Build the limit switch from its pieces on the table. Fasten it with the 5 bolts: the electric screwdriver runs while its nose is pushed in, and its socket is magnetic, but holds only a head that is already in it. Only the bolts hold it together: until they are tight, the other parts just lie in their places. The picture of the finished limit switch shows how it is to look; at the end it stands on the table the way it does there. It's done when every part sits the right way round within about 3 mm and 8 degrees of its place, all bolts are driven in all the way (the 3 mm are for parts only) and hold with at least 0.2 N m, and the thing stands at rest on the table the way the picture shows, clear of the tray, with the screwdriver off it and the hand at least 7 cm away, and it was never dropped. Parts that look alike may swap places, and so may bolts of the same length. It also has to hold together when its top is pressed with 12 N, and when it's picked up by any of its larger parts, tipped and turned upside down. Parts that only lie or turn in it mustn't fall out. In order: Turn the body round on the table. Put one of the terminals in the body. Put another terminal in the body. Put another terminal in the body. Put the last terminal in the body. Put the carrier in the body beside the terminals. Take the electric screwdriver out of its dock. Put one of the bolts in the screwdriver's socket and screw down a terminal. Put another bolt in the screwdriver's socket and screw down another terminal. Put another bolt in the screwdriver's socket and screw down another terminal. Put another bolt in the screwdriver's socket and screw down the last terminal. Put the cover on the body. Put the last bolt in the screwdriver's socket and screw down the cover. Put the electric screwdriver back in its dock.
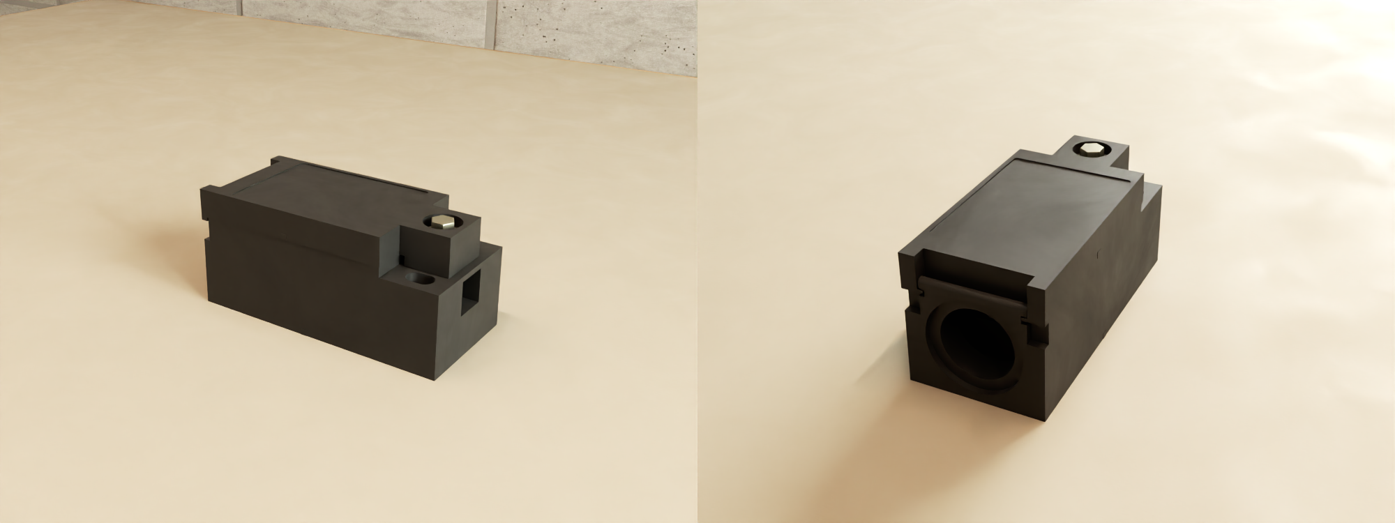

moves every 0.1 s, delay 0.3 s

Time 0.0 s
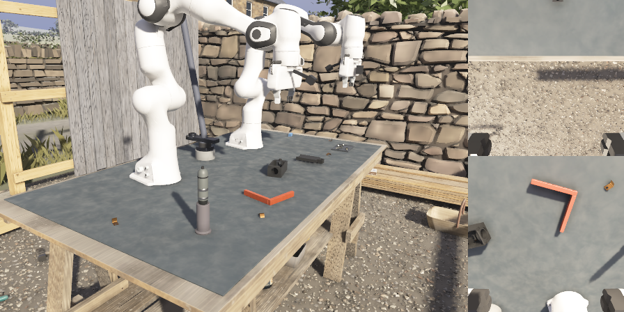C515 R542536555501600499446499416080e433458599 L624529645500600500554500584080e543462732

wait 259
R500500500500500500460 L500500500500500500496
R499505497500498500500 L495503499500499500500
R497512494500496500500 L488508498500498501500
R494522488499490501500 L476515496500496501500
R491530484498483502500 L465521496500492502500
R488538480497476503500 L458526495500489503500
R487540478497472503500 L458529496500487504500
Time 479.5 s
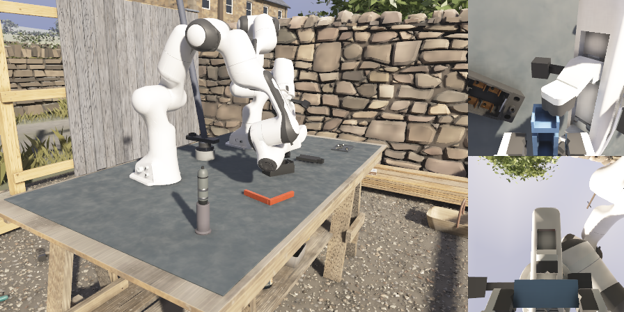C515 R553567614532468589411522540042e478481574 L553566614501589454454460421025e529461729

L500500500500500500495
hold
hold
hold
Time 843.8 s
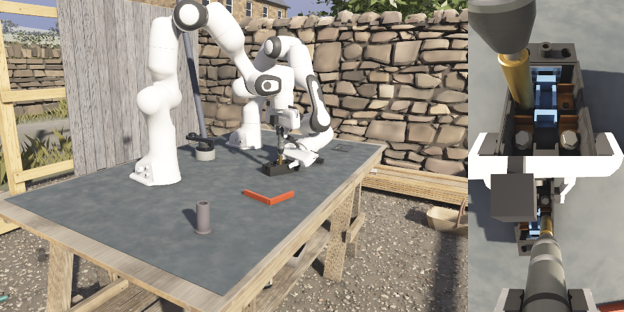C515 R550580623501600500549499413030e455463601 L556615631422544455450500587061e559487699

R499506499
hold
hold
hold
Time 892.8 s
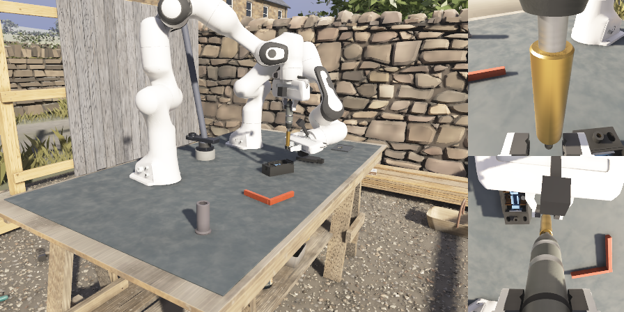C515 R556550610501600500549500413030e442460603 L556591610411520460459500591024e568490702

R495489504 L511498505
R490495508 L518499510500500499540
R485505516 L523504519502498497540
R484515525 L524509529503497495540
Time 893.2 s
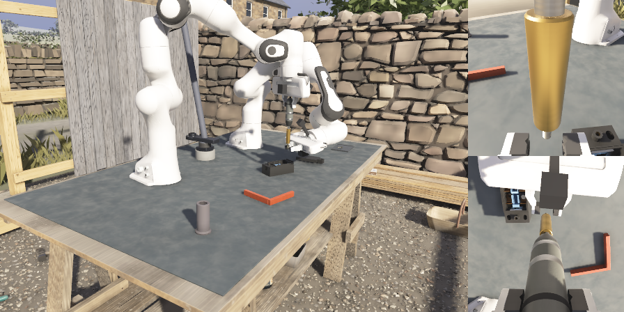C515 R555546610501600500549499413030e441459603 L557591610411520460459500591024e568490702

R486523532 L517518538504496492540
R488528534 L509526542505495489537
R492532529 L499531539506495489500e489488505
R495534524 L493533531506496490500
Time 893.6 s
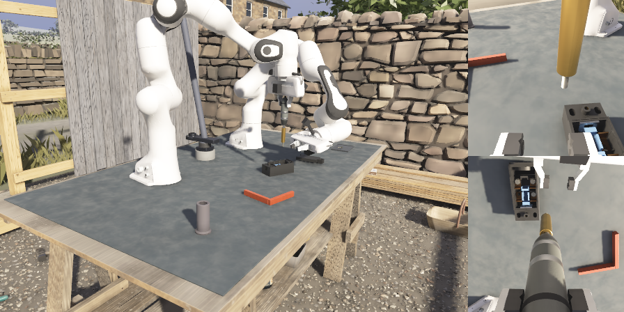C515 R550548616502600500549499413030e437459605 L565592618412524458457499590039e570488706

R498530516 L489530519504498493500
R499522509 L490523509503498495500
R500513503 L492514503
L496506500
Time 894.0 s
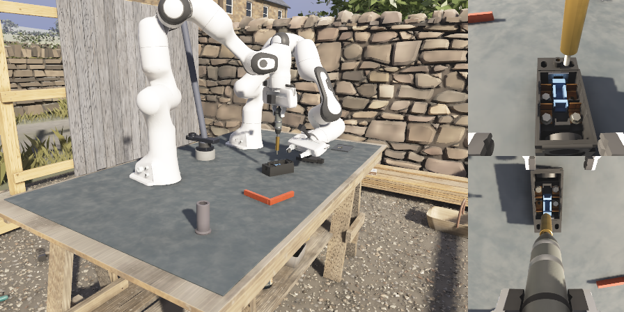C515 R547561629501600500549499413030e441459606 L566604633420539455451500587076e567483709

hold
hold
R500499500
hold
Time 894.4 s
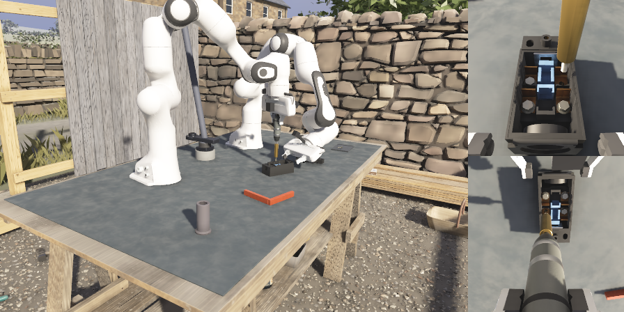C515 R546568631501600500549500413030e445460605 L563610636423544454449500586076e566484707

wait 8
R500499500500500499500
hold
hold
hold
hold
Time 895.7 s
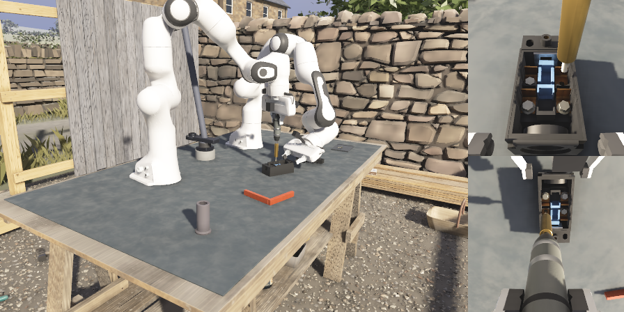C515 R547568631502600500549499413030e445460605 L563610635422544455449500586076e566485707

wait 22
L498501499
L495503497
L490505495
L488507494
L487507494
L488506494
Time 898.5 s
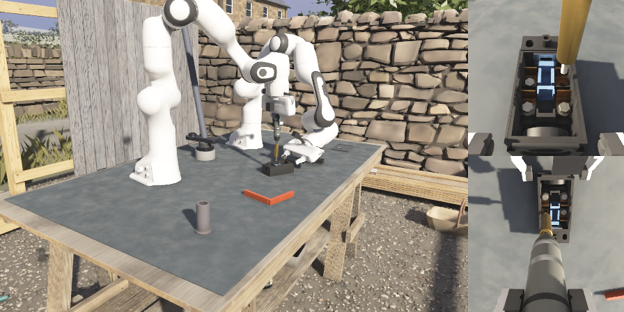C515 R546568631502600500549499413030e445460605 L562611635422544455449500586076e566485706

L491504495
L495503496
L498502498
hold
